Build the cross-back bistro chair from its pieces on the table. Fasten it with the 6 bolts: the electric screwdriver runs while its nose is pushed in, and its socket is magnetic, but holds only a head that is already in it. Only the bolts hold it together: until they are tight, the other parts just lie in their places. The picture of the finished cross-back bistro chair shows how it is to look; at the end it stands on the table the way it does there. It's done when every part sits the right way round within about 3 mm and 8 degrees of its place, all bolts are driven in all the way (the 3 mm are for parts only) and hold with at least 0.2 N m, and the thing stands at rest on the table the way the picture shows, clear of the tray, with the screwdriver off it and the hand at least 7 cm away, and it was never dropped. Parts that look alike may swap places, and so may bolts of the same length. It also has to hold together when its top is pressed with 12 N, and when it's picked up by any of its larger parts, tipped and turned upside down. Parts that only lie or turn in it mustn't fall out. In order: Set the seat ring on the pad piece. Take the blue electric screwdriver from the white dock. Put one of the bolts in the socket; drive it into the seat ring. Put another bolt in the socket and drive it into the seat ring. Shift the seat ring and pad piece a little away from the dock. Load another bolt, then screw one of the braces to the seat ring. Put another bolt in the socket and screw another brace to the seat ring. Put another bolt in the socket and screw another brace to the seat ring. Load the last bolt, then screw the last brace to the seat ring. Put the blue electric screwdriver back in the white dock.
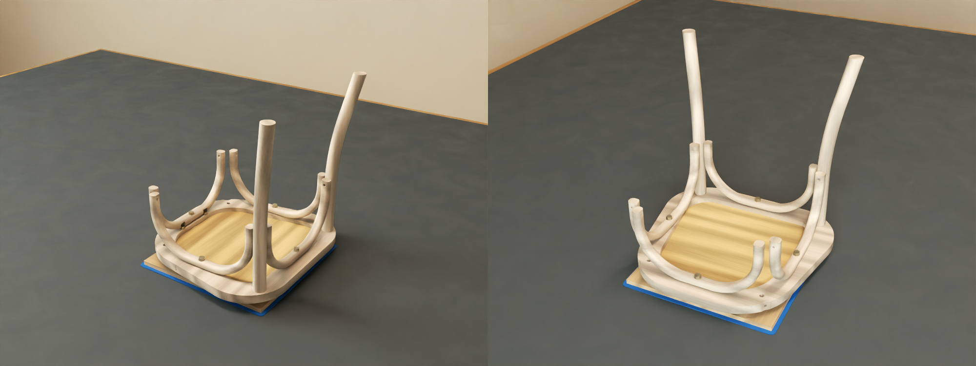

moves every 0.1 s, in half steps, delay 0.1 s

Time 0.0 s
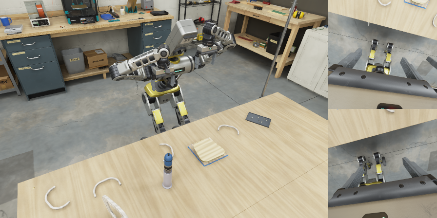C537 R502660516500600499412499453110e438638521 L564639547500600500412500453110e607618594

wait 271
R500502500 L500502500
Re496492500 Le508490499
hold
Re493484498 Le513482500
Re490482497 Le515480499
Re490480497 Le517476500
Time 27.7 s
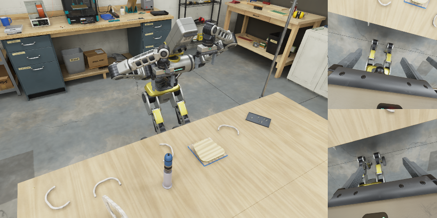C537 R502660516500600499412499453110e437636520 L564639547500600500412500453110e609616594

Re490482497 Le516478498
Re491478499 Le515476499
Re489476500 Le515474499
Re491476499 Le516474498
Re490474497 Le516472496
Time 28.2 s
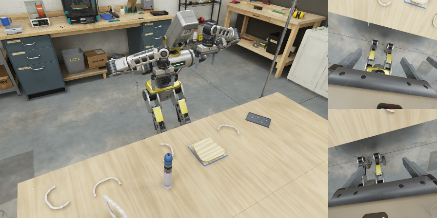C537 R502660516500600499412499453110e434630520 L564639547500600500412500453110e613609594

Re491474499 Le514472497
Re491474499 Le514472497
Re491474499 Le514472497
Re493474498 Le511472496
Re493474498 Le511474496
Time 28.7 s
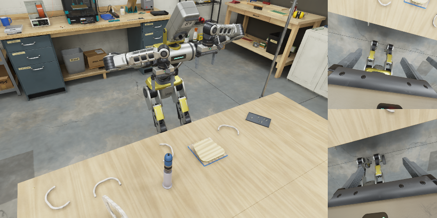C537 R502660516500600499412499453110e432623519 L564639547500600500412500453110e617601593

Re494474500 Le509476497
Re496476500 Le508476497
Re496480500 Le508480497
Le507482495
R500498500 L500498500
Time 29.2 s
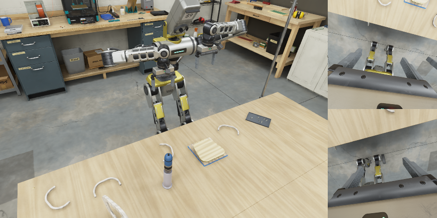C537 R502660516500600499412499453110e431616519 L564639547500600500412500453110e619595592

Re497486499 Le504486499
hold
hold
hold
hold
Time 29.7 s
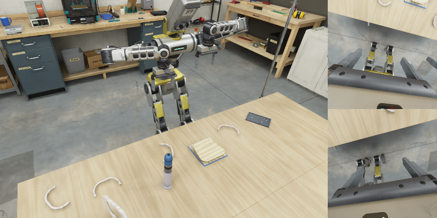C537 R502660516500600499412499453110e430614519 L564639547500600500412500453110e620592592

hold
hold
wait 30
R502500499 L503500501 B500500504
R508500499500498500500 L505500502500498500500 B500500511
R515500499500496500500 L511500507500496500500 B500500518
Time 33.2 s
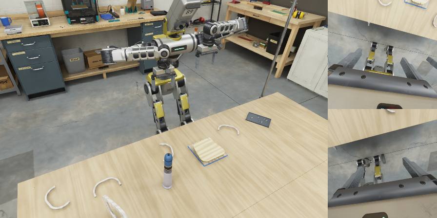C537 R503660516500600499412500452110e431614519 L565639548500600500412500452110e620592592

R519500499500494500500 L514500510500494500500 B500500524
R521500499500494500500 L512500510500494500500 B500500530
R521500499500494500500 L512500510500494500500 B500500536
R521500499500494500500 L513500512500494500500 B500500542
R520500501500494500500 L511500513500494500500 B500500548
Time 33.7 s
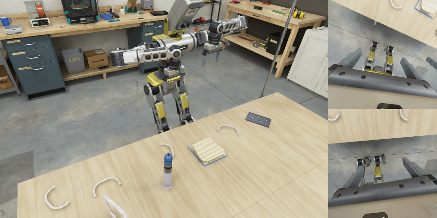C537 R519660516500600499421500439110e445612509 L575639556500600500421500438110e624593606

R518498502500494500500 L511500513 B500500554
R518498502 L511500513500496500500 B500500559
R518500504500496500500 L509500512500494500500 B500500563
R517500505500496500500 L508500510 B500500567
R514500503499496498500 L506500511500496500500 B500500571
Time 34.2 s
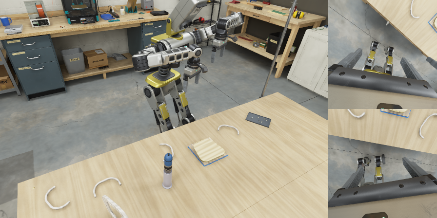C537 R545660521500600500440499420110e475611496 L589639575500600500440500420110e625593633

R512500504499496498500 L506498511500496500500 B500500575
R510500505500496500500 L504498511500496500500 B500500578
R510500505500496500500 L503500509 B500500580
R508500505 L503500508500498500500 B500500582
R506500504500498500500 L500500506 B500500584
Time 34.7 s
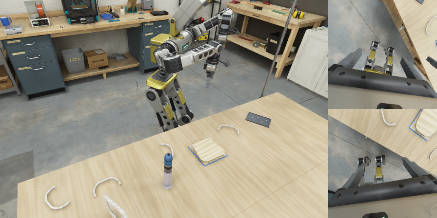C537 R574660535500600500469500405110e513611491 L598639600500600500468500405110e616594667

R504500505 L500500504500498500500 B500500585
L501500504 B500500585
R501500502 B500500585
B500500584
B500500583
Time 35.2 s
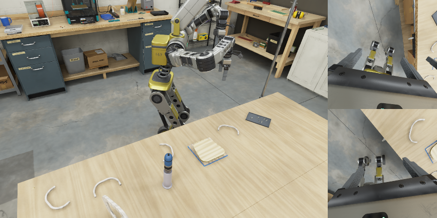C537 R597660560500600500501500400110e554610498 L599639629500600500501500400110e595594698

R499500498 L499500498 B500500582
R499500496 L499500496 B500500580
R498500494 L500500496 B500500577
R497500492500502500500 L502500493501502502500 B500500574
R497500491 L504500492 B500500570
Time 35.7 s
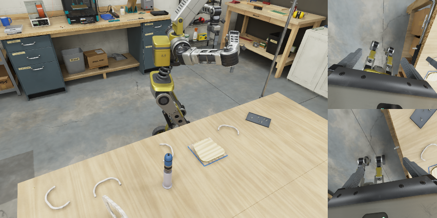C537 R610660586500600500531500405110e588611515 L591639653500600500531500405110e567594718

R496500489500504500500 L504500492500504500500 B500500566
R496500489 L505500490 B500500562
R497500486500504500500 L505500490500504500500 B500500557
R499500485500504500500 L507500489500504500500 B500500552
R498500484500504500500 L509500488500504500500e507492489 B500500546
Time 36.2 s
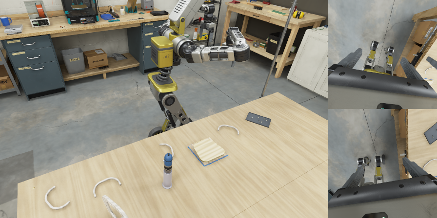C537 R615660606500600500549500413110e609611533 L582639668500600500549500413110e543594726

R498500484500504500500 L509500488500506500500 B500500541
R498500482500506500500 L509498488502506499500 B500500535
R498500482500506500500 L510498488500504500500 B500500528
R499500479500506500500 L512500487500506500500 B500500521
R501500478500506500500 L512500485500506500500 B500500515
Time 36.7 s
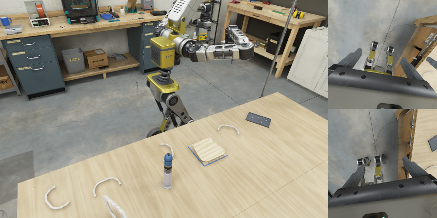C537 R615660615500600500557500417110e618612543 L578639674500600500557500418110e530592726

R501500478500506500500 L512500485500506500500 B500500509
R499500479500506500500 L510500488500506500500
R499500481500504500500 L511500490500504500500
R500500487500504500500e491496486 L507500491500504500500
R500500494 L504500494
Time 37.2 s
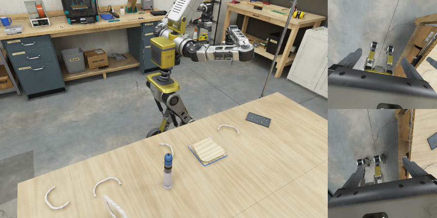C537 R615660612500600500554500416110e618614541 L579639671500600500554500416110e530592724

hold
R499500498
hold
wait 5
B496500500
B490500500
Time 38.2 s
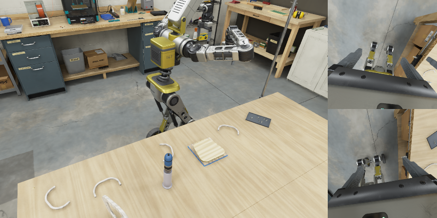C537 R615660611500600500553500415110e617614540 L580639671500600500554500416110e531593724

B484500501
B478500501
L498500501 B472500501
R498500501 B466500501
B461500502
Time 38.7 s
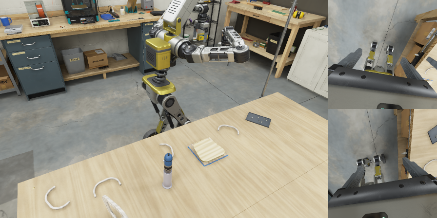C537 R605660605500600500554500416110e610614535 L570639665499600500554500416110e523593719

B456500502
R501500502 B451500502
B446500502
B442500503
B439500503
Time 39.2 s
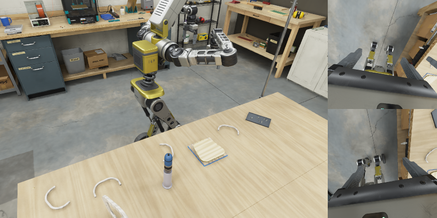C537 R583660593500600500554500416110e589613523 L547639652500600500555500416110e501593706

B436500503
B433499503
B431499503
B429500503
L499500503 B427500503
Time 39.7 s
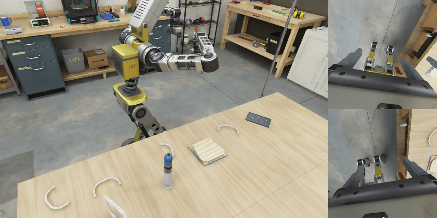C537 R554660574500600500555500417110e561613504 L517639633500600500556500417110e470593686

R498498501 B426500503
B426500503
B426500503
R501500502500498500500 B427500503
B428500503
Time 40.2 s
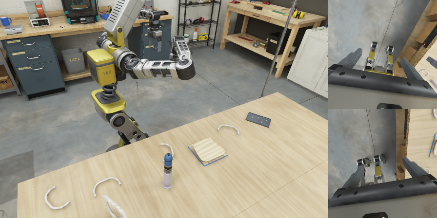C537 R520660553500600500556500417110e528613484 L483639612500600500556500417110e436593664

B430500503
B432500503
B435499503
L502500499 B438499503
R501502497 B442500502
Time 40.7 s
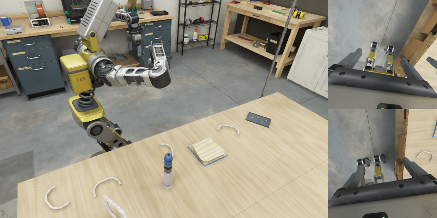C537 R490659533501600500558500418110e498613464 L451639591500600500557500418110e403593643

B445500502
R500500500 B450500502
L500500500 B454500502
B460500502
B465500502
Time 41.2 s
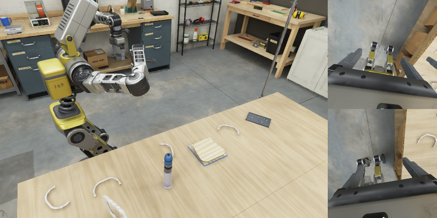C537 R467660518501600500559500419110e475614448 L428639576500600500558500419110e379593627

B471500501
R502500499500502500500 B476500501
L502500499 B482500501
B488500500
R502502499 L504500499 B494500500
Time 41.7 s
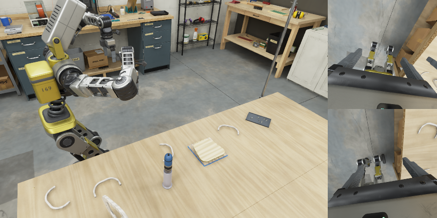C537 R456659510501600500558500419110e463614439 L417639568500600500558500419110e366593618

B499500497
R500502494500502500500 L505502496500502500500 B501500489
R500500483500504500500 L509502490500506500500 B500500478
R500498472500508500500 L515500482500508500500 B499500467
R496500467500510500500 L517498477500508500500 B499500457
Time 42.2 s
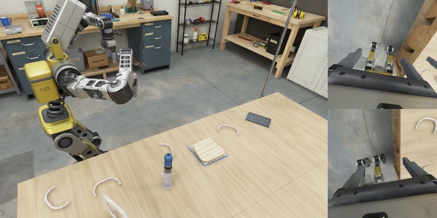C537 R455660503501600500553500415110e459614433 L421639563500600500552500415110e370593616

R495500468500510500500 L517500477500508500500 B500500448
R495500470500508500500 L513500478500508500500 B500500440
R494500472500506500500 L511500479500508500500 B500500434
R494500477500506500500 L508500482500508500500 B500500429
R493500481500506500500 L505500485500506500500 B500500424
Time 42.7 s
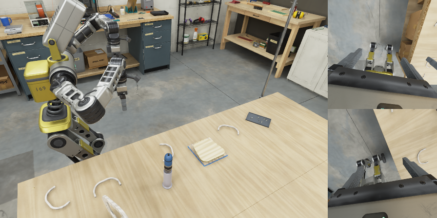C537 R449660473501600500525500403110e436618407 L434639541499600500525500403110e396593605

R493500486500506500500 L504500488500504500500 B500500421
R494500489 L502500489500504500500 B500500420
R495500493 L502500493 B500500421
B500500422
R501498502 L499500503 B500500425
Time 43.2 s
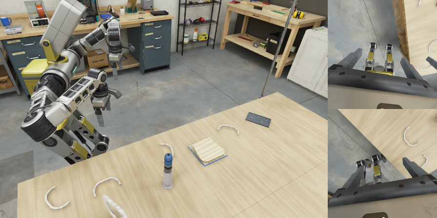C537 R432660445501600500493500400110e398620386 L440639514499600500493500400110e423593586

R504500505 L500500506499498498500 B500500430
R507500508499498503500 L500500511499496498500 B500500436
R513500512499496503500 L501500515500496500500 B500500443
R516500513500494500500 L502500516500494500500 B500500451
R518500515500492500500 L503502520500494500500 B500500460
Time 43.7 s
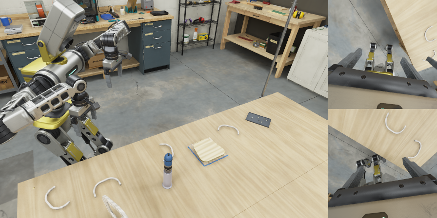C537 R416660429500600499471499404110e369618379 L439639495500600500471500404110e440593568

R521500516500492500500 L505500524500492500500 B500500470
R524500519500492500500 L505500526500492500500e494496525 B500500480
R527500520500492500500 L506500528500490500500 B500500491
R527500520500490500500 L505500526500490500500
R523500517500492500500e526484507 L504500522500492500500
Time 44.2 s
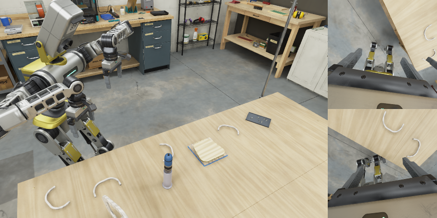C537 R416660429500600499470499405110e363616380 L439639495500600500471500404110e445592565

R514500510 L503500514
R506498504499498498500 L500500506
hold
L501500502
hold
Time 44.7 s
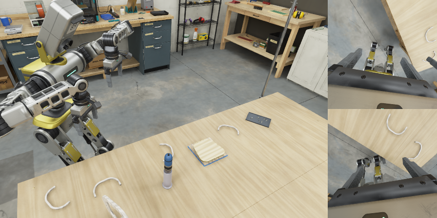C537 R419660431500600499474499404110e368614381 L439639498500600500474500404110e445593569

hold
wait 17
R501500502503502501500
R503500508507504502500
R506500515514508503500
R510500522521512505500
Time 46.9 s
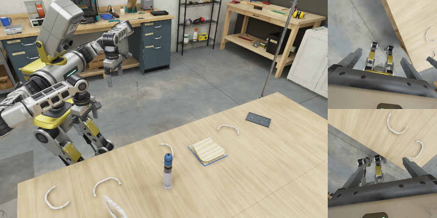C537 R419659432500600501472501404110e368614381 L439639498500600500474500404110e445593569

R517498528528518507500e500502500
R522494532534522507500
R529486538541528508500e499504498
R538480539548536508500
R552472536552542509500e499506498
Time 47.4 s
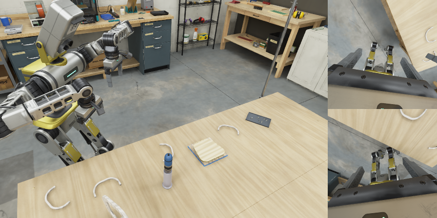C537 R424658440496595530455525414110e368615381 L439639498500600500474500404110e445593569

R568460528559548510500
R585448518564554511500e502508499
R600442500566562512500
R616434474568570511500e499510498
R629432440571578512500e497508499
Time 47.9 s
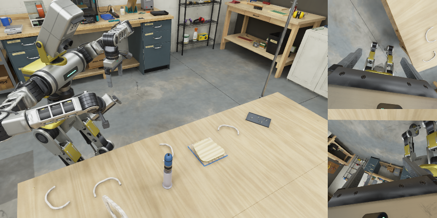C537 R444647446513566574421552468110e369618381 L439639498500600500474500404110e445593569

R636434401572584512500e499510498
R638442360572588512500e499514496
R629454318573594514500e499514498
R611466280574598511500e497514499
R577448280573592503500e490510497
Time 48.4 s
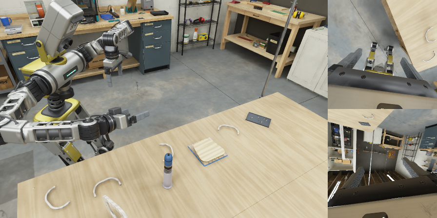C537 R480630417570519569429530563110e369620380 L439639498500600500474500404110e445593569

R536410308572582493500
R503394333574574488500e470492494
R480408341578570491500
R463436347579564494500
R448464359580558496500
